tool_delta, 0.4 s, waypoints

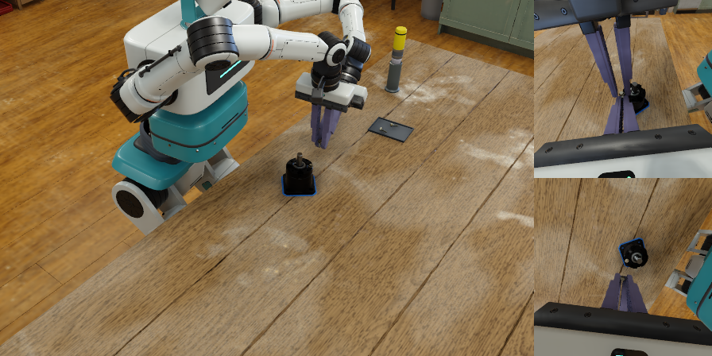R 129 841 1163, -1 99 11, -90 -6 43, 15. L 135 870 1179, -36 64 -68, -90 -5 43, 4. Base. Camera 982, 0 64 77, 100 0 0

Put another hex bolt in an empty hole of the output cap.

R500500502500500500485 L500500500500500500497 B500500500
